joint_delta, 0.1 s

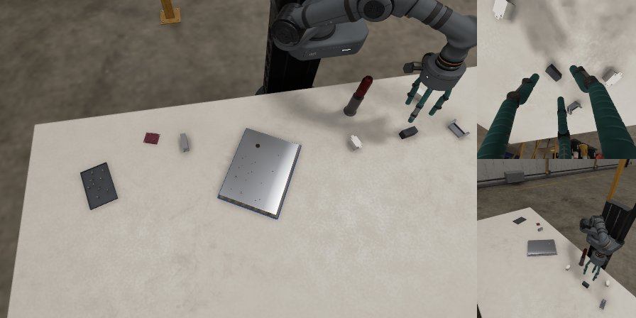R joints 55 -110 45 58 -31 84 -70, 467 257 117, 16 3 -99, -97 -20 -17, 77. Torso joints 627. Base. Camera 935 -404 1002, -40 4 -92, 14 99 -2

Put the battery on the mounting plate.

R486512487514499499503500 T486
